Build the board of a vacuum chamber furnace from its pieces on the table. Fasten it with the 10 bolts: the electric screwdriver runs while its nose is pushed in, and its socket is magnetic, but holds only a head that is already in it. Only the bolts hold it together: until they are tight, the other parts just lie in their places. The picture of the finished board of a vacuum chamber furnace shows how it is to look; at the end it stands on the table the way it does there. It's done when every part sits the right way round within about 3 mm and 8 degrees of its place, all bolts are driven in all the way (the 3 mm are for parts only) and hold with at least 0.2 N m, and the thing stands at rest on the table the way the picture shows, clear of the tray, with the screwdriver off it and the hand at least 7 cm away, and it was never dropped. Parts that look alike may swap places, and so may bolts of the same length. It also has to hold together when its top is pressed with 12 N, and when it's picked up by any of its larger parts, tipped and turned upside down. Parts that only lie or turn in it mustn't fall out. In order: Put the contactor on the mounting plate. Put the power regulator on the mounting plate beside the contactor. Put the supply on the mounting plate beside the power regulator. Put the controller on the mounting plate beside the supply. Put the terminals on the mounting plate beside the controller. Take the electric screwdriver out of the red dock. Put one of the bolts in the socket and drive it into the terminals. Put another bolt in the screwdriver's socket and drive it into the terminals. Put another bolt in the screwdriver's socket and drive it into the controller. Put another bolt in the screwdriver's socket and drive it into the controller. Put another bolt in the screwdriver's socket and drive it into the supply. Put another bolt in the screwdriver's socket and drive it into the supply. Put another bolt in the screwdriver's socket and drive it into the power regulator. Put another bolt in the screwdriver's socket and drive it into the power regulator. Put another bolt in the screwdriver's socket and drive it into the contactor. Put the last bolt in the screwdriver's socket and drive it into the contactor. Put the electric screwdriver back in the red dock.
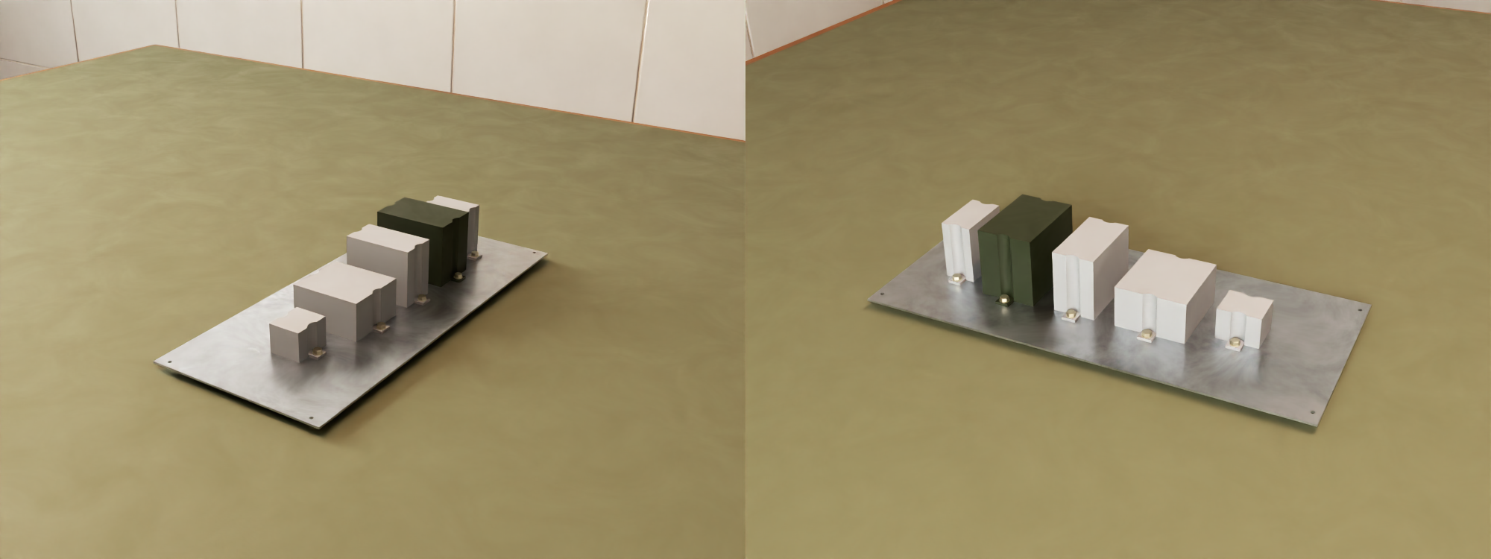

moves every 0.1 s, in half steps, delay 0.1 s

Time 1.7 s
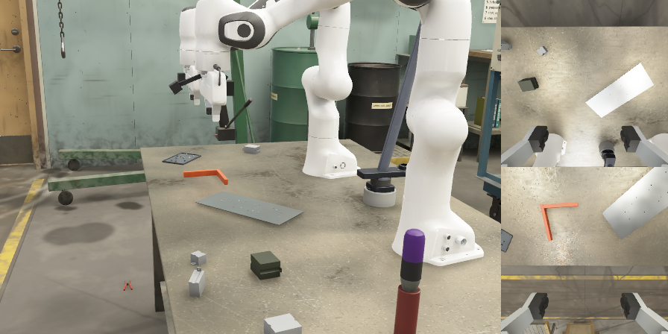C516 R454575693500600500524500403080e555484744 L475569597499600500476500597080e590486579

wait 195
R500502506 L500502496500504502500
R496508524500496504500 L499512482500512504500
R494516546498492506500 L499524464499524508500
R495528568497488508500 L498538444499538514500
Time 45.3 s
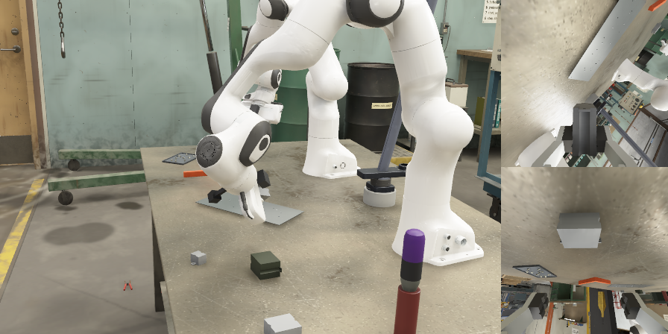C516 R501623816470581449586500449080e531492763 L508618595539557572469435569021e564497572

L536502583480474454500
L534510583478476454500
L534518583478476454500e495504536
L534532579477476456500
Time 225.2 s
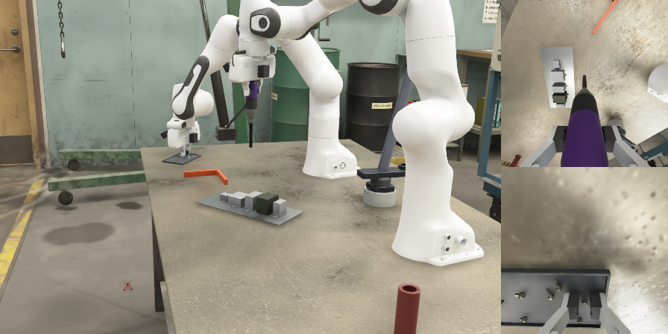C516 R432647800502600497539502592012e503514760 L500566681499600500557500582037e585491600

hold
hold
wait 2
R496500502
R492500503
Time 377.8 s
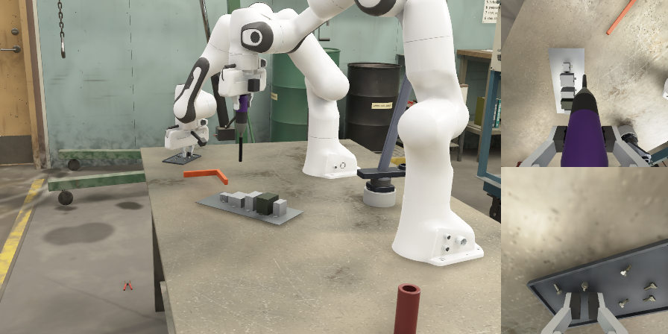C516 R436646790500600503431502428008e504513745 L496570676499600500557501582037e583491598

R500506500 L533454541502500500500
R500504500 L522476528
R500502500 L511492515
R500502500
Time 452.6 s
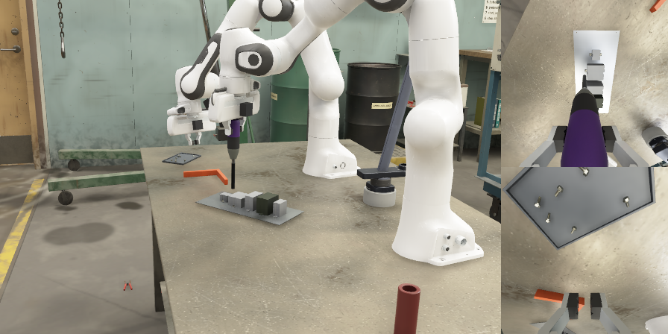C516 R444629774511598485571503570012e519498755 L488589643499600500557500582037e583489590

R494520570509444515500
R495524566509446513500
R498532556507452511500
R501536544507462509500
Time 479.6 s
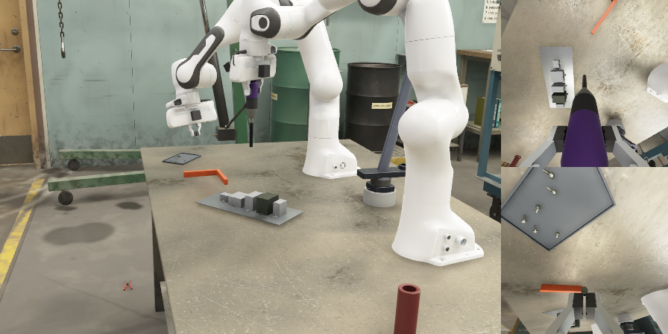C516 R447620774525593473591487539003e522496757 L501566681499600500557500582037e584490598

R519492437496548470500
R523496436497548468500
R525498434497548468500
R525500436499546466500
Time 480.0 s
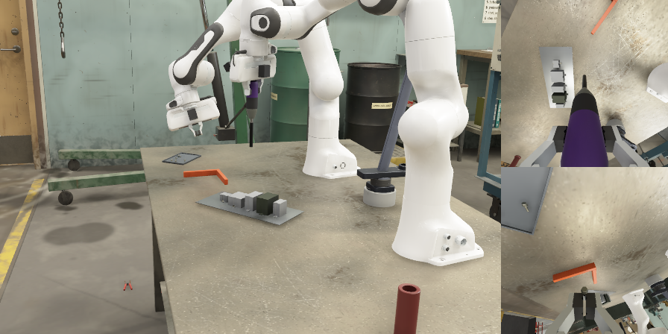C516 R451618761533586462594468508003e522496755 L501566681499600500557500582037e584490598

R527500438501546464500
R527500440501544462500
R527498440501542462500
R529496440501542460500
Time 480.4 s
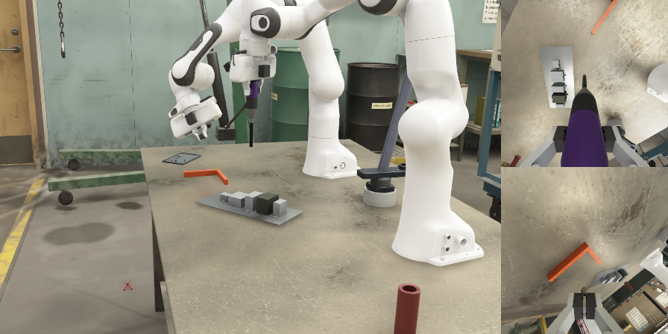C516 R457618746541575448576441473003e522496753 L501566681499600500557500582037e584490598

R531496440503540460500
R531500442503540460500
R531500442503538458500
R532500444503536456500
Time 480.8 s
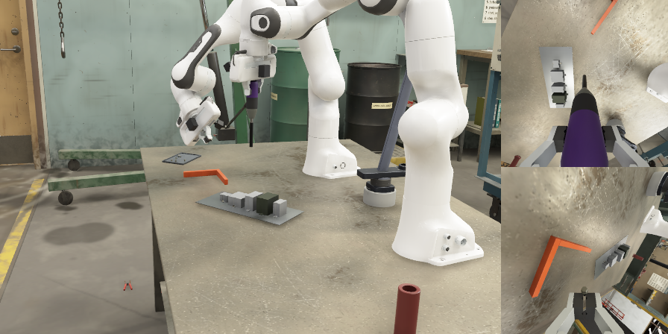C516 R464618733545564437542423452003e521497751 L501566681499600501557500582037e584490598

R535498443504534454500
R535498443504534452500e495504484
R535498443506532452500
R534498445506530452500
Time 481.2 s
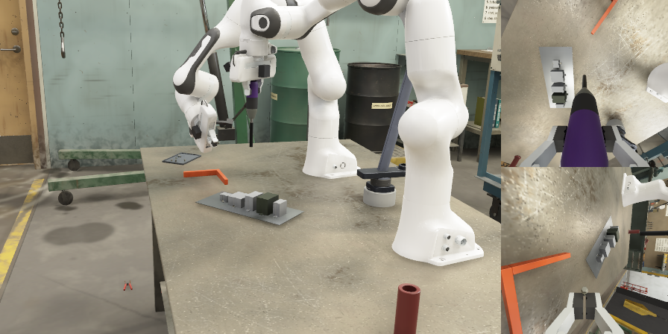C516 R470617722547552429505418444003e521497748 L501566681499600500557500582037e584490598

R534498447504528452500
R536500449504528450500
R538498451504526448500
R540496451506522448500
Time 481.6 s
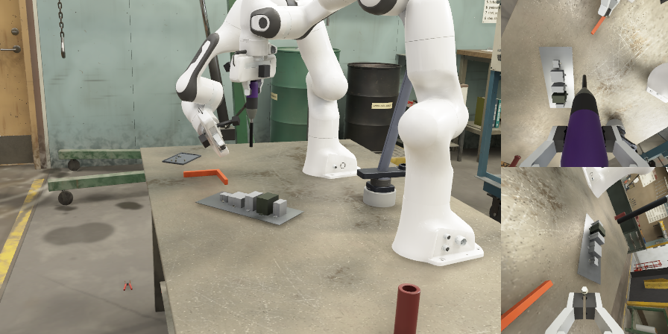C516 R478617710547537420462427444003e519498746 L501566681499600501557500582037e584490598

R540498449506520448500
R542502449504520446500
R540504451504518446500
R540502451504516446500
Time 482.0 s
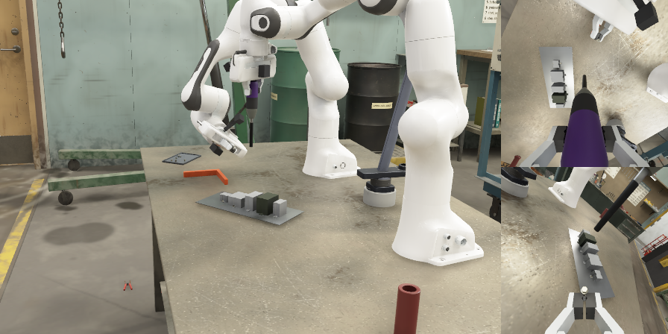C516 R488617698546519413425456451003e518500743 L501566681499600501557500582037e584490598

R540500451502514446500
R540500451502512446500
R538500453502510454500
R534500457501506466500
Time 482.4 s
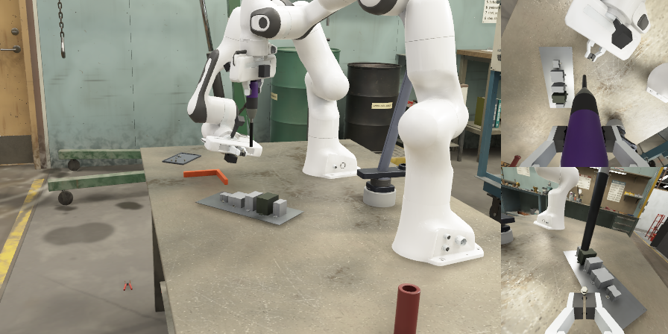C516 R496617688543505410411488457003e515502740 L501566681499600501557500582037e584490598

R523500466502504480500
R514500475501502490500
R505500486
hold
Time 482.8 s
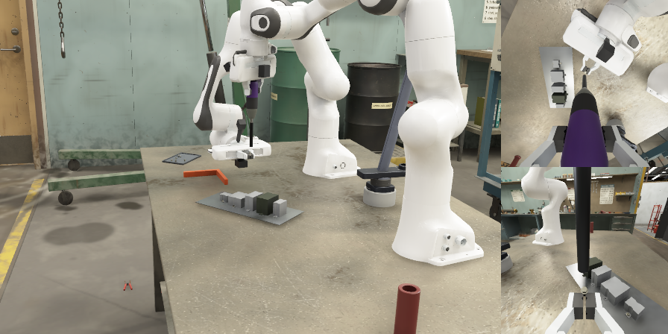C516 R500617681541500409409501459003e514503738 L501566681499600501557500582037e584490598

hold
hold
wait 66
L498500500
L498506498
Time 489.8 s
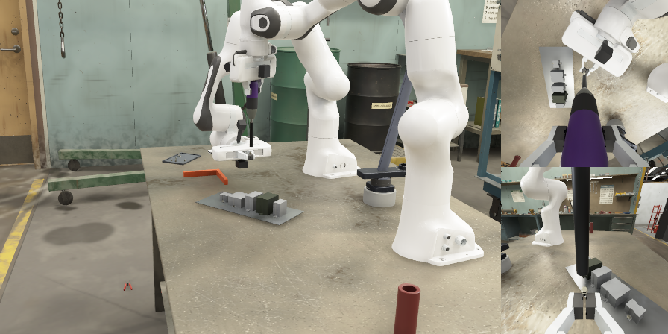C516 R500617681541500409409500459003e514503738 L501566681499600501557500582037e584490598

L496512498
L494514498
L496514498
L498512498
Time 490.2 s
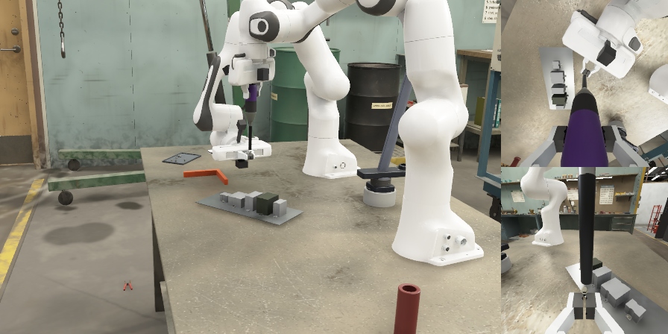C516 R500617681541500409409500459003e514503738 L500570681499600500557500582037e583491598

L500510500
R500498500 L500508500
L500508500
hold
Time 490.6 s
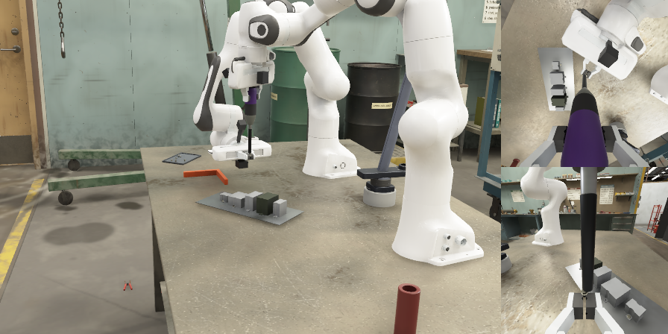C516 R500617681541500409409500459003e514503738 L500571681499600501557500582037e583491599

L500506498
hold
L500504498
L500504498
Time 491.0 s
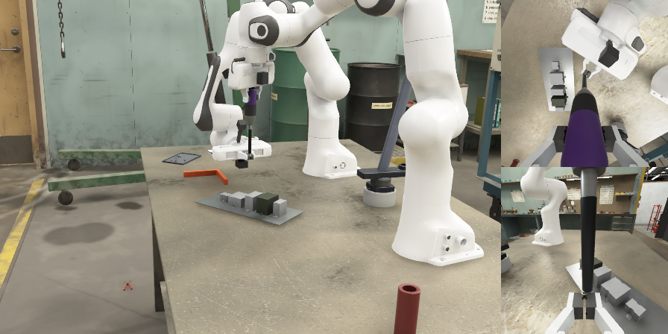C516 R500617681541500409409500459003e514503738 L500571681499600501557500582037e583491599

L502500498
L502496498
L502492500
L502484502
L502480504
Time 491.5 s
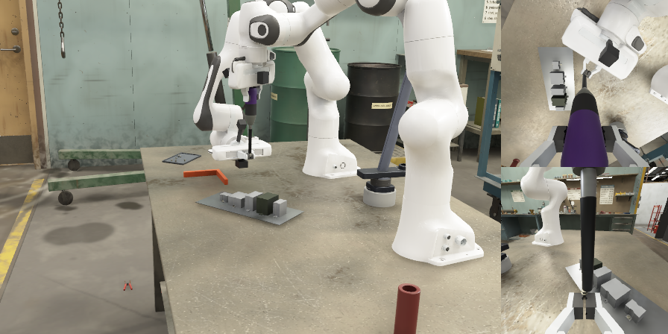C516 R500616681541500409409500459003e514503738 L500570680499600500557500582037e583491598

L502480506500500500500
L502488504
R500502500
hold
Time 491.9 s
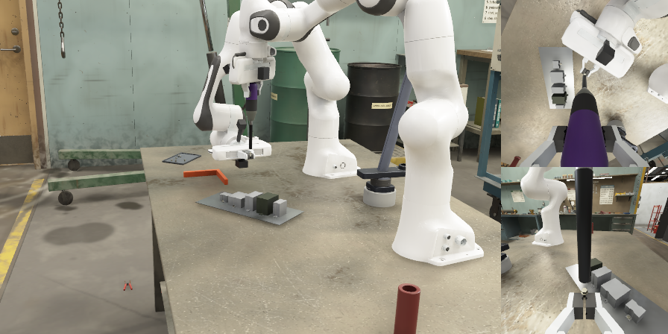C516 R500616681541500409409500459003e514503738 L500567681499600500557500582037e584491598

hold
L500496500
hold
hold
hold
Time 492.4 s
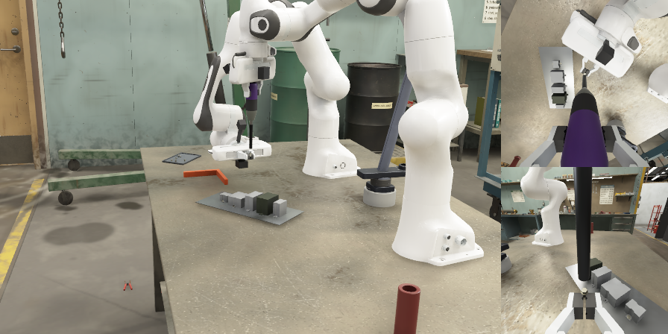C516 R500617681541500409409500459003e514503738 L500567681499600500557500582037e584491598

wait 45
L500504500
L500510500
L500514500
L500512500
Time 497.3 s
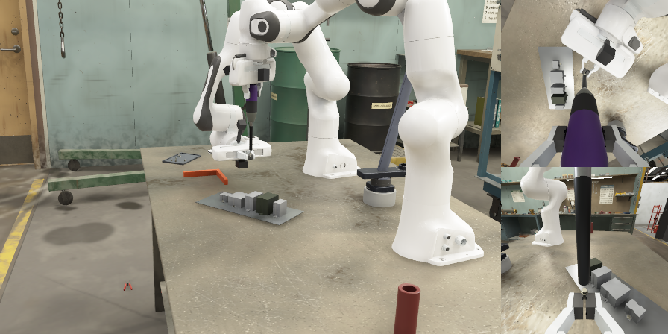C516 R500617681541500409409500459003e514503738 L500569681500600500557500582037e583491599

L498510500
L498510500
L500508500
L502512500
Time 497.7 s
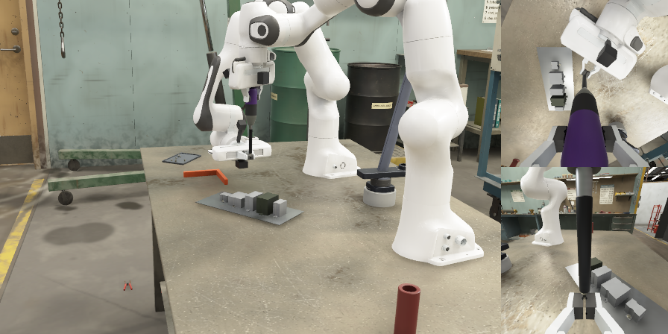C516 R500617681541500409409500459003e514503738 L500572681499600501557500582037e583491599

L502512498
R500496500 L502512498
hold
L502508500498500500500
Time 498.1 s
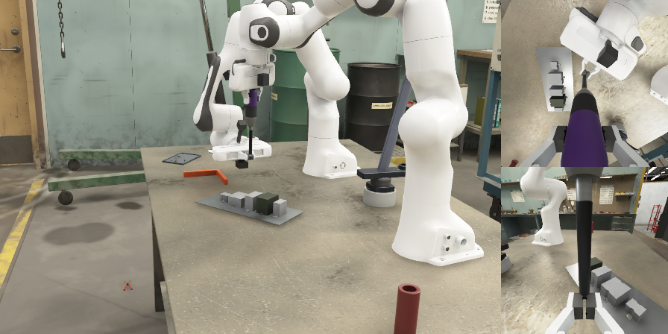C516 R500617681541500409409500459003e514503738 L500572681499600501557500582037e583491599

L500508498
L500506498
L500502498
L498500500
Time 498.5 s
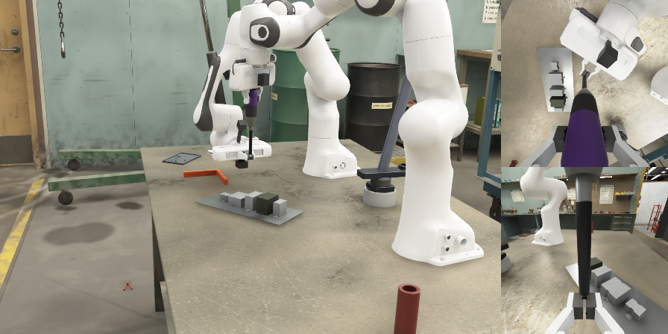C516 R500617681541500409409500459003e514503738 L500572681499600501557500582037e583491599

L498500500
hold
hold
hold
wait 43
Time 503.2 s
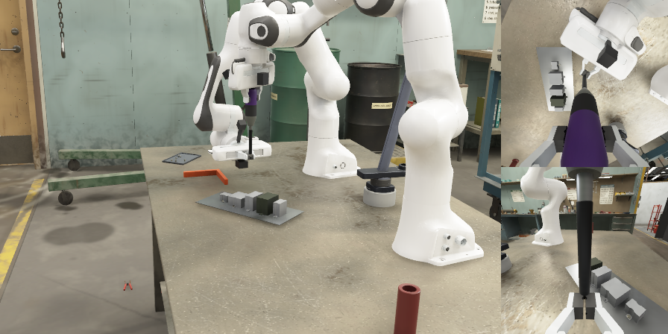C516 R500617681541500409409500459003e514503738 L500572681500600500557500582037e583491599

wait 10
R500498500500500500507
hold
hold
hold
hold
hold
hold
hold
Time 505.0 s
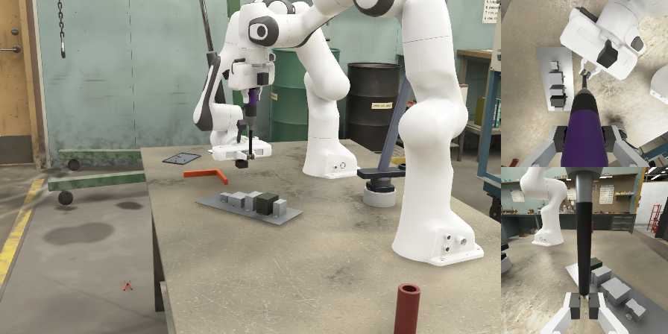C516 R500617681541500409409500459009e514503738 L500572681500600500557500582037e582491599

hold
R498500506 L500494500
R493500515 L502482500
R490502523 L502472500
R490502523 L502466502
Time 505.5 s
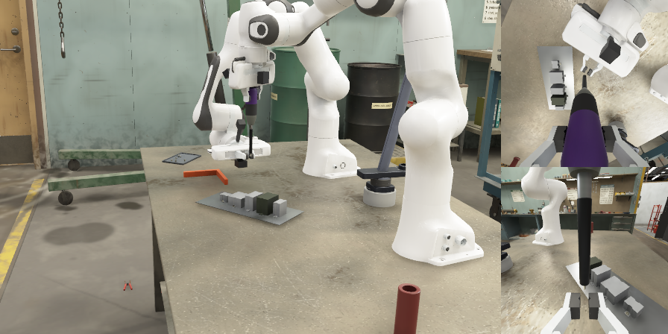C516 R499617684541500409409500459009e514503739 L500569681500600500557500582037e583491599

R493500515 L500476500
L500488500
hold
hold
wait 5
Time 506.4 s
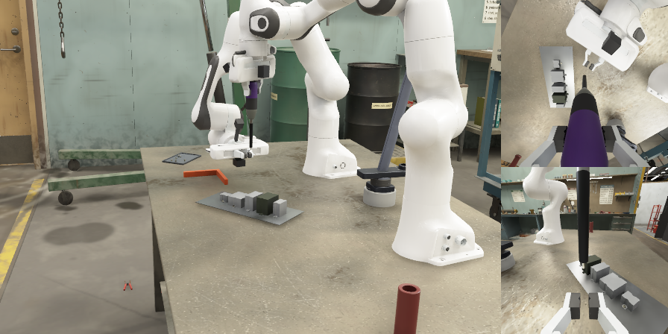C516 R498617686541500409409500459009e513504740 L500566681500600500557500582037e584491598

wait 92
L500500500
R496504504502500500500 L499510490
R490510503504500502491 L498522478
R481518488513500507500 L497538464
R472524468523498510500 L498552454
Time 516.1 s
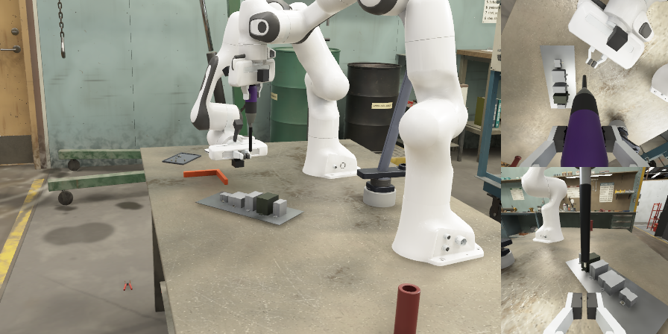C516 R495619686541505409409500459000e513504739 L500571677500600500557500582037e584490597

R464530445533498513500 L494558445
R461538429539498517500 L493560441
R458538416543498519500 L496560444
R458536416545500520500 L498560446500500502500
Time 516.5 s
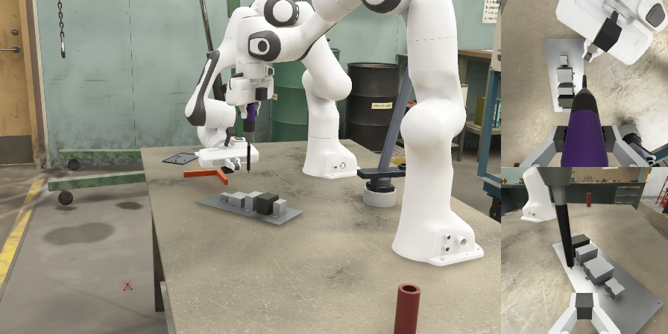C516 R487627671541533415410502457000e517503731 L499585665500600500557500582037e584489594

R464534427539500517500 L497554458
R471534440531500514500 L498548470
R481530462521500510500 L499536484
R491520481511500507500 L500524494
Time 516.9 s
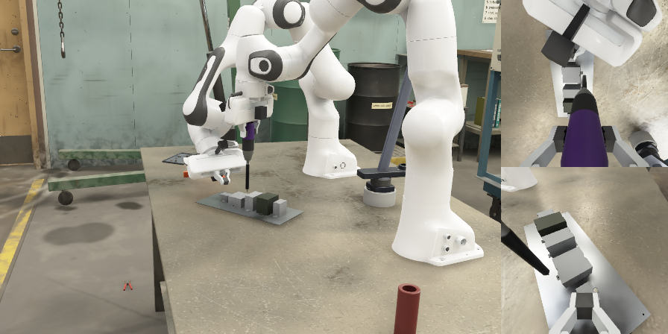C516 R480634658537556426410503457000e519505722 L498596658499600500557500582037e583490594

R498512496 L502510500
hold
hold
R500500500 L500498500
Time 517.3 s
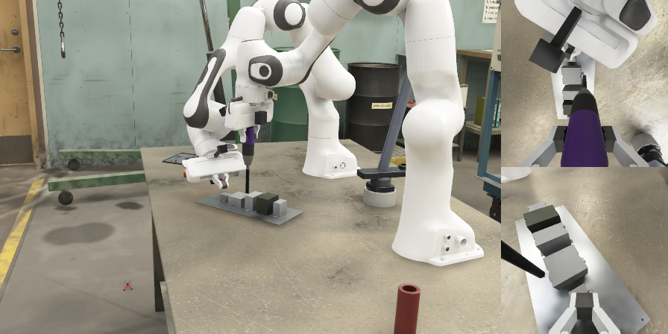C516 R480635658536557426410502457000e519505721 L498598658499600500557501582037e582490594

hold
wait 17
L496500498
L492504495
L492506493
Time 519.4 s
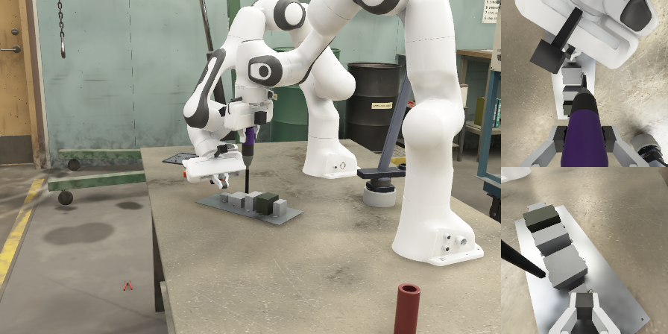C516 R480635658536557426410502457000e519505721 L498598657499600500557501582037e582490595

L496508496
L498508496
L500508498
L500504500
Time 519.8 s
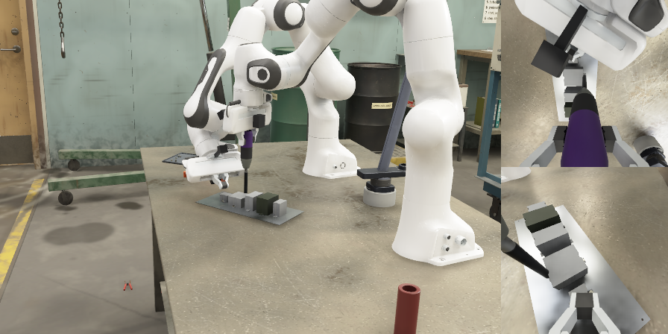C516 R480635658536557426410502457000e519505721 L497600657499600501557500582037e581491595

L500504500498500500500
L500504500
L502506500
L502506500
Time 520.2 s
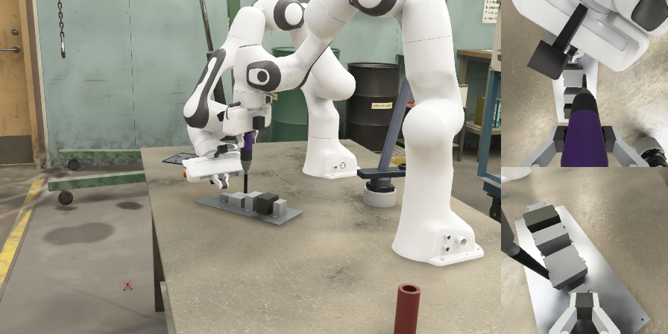C516 R480635658536557426410502457000e519505721 L497602657499600500557500582037e580491595

L502506500
L502504500
L502506498
hold
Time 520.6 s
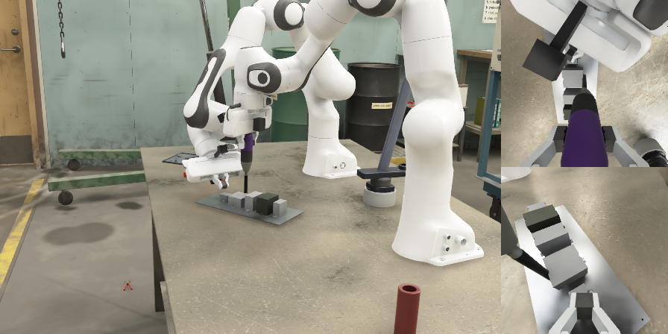C516 R480635658536557426410502457000e519505721 L497602657499600500557501582037e580491595

hold
hold
hold
hold
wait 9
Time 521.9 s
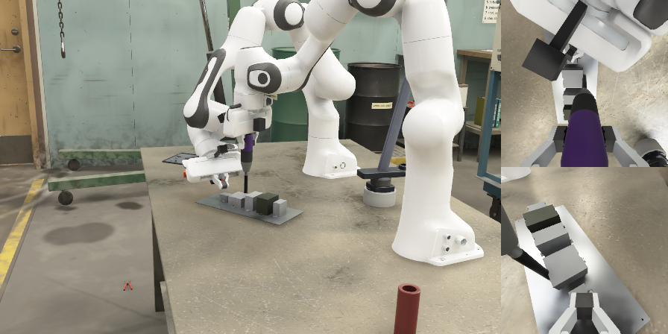C516 R480635658536557426410502457000e519505721 L497602657498600500557501582037e580491595

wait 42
R500502500 L502506500
R500508500 L502508500
R500512500 L502508498
R500512502
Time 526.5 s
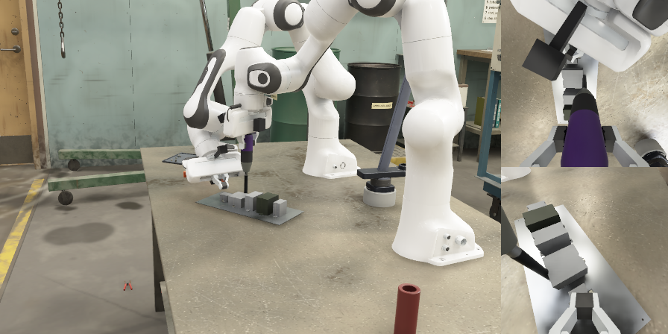C516 R480636658536557426410502457000e518506721 L497603657498600500557501582037e580491596

R500510502 L500508498
R500508502
R500504500 L502508498
R500504500
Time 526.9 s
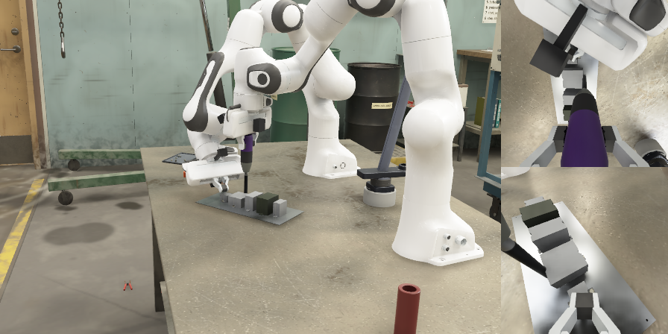C516 R480638658536557426410502457000e517507720 L497603657499600500557501582037e579492596

R500504500 L502508498
R500506500
R500506500
R502508500
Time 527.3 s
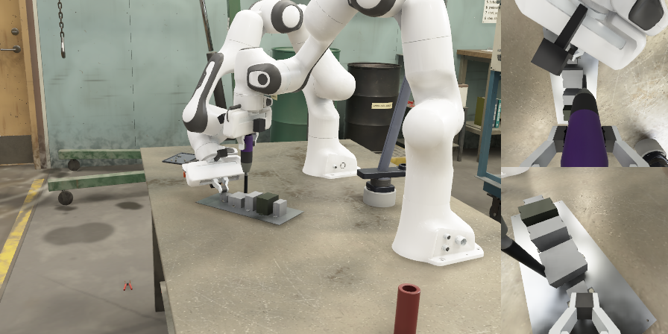C516 R480639658536557426410502457000e517507720 L497603657499600500557501582037e579492596

hold
L500508500
R502508502
hold
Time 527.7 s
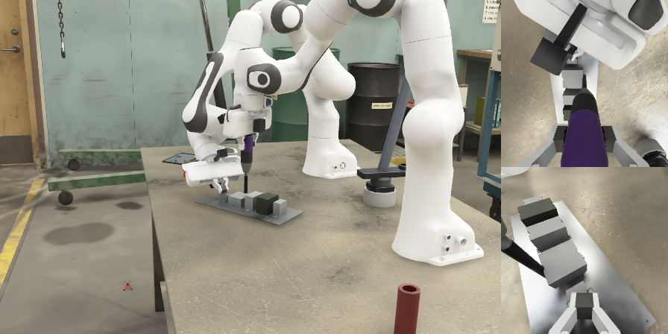C516 R480639658536557426410502457000e517507720 L497603657499600500557501582037e579492596

L500508498
hold
L502508498
hold
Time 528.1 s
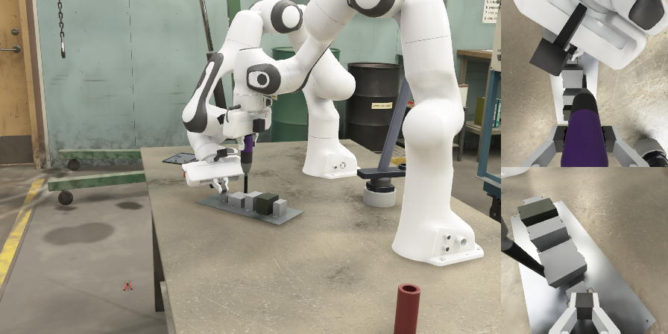C516 R480639658536557426410502457000e516508720 L497603657499600500557501582037e579492596

hold
hold
hold
hold
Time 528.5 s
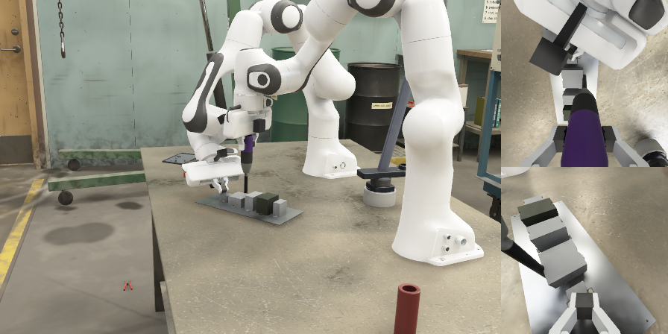C516 R480639658536557426410502457000e516508720 L497603657499600500557501582037e579492596

L500510498
hold
L502508498
hold
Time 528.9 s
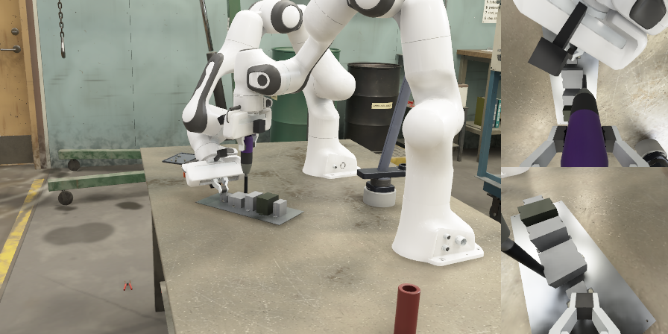C516 R480639658536557426410502457000e516508720 L497604657499600500557500582037e579492596

hold
hold
hold
hold
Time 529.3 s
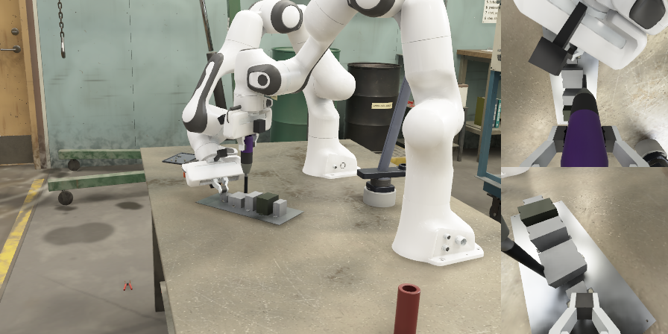C516 R480639658536557426410502457000e516508720 L497604657499600500557501582037e579492596

hold
hold
hold
hold
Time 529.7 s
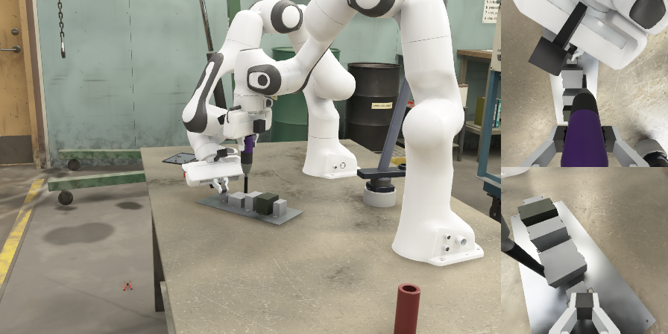C516 R480639658536557426410502457000e516508720 L497604657499600500557501582037e579492596

hold
hold
L500508500
hold
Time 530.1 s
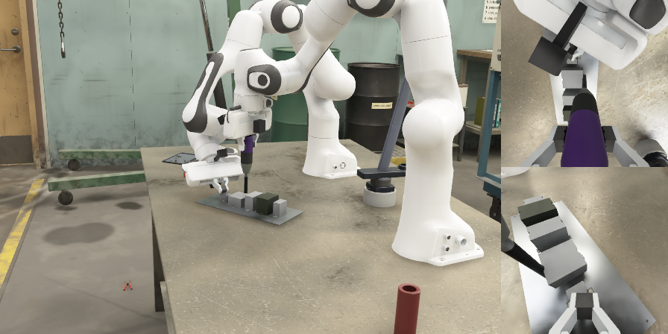C516 R480639658536557426410502457000e516508720 L497604657499600500557501582037e579492596

hold
L502508498
hold
hold
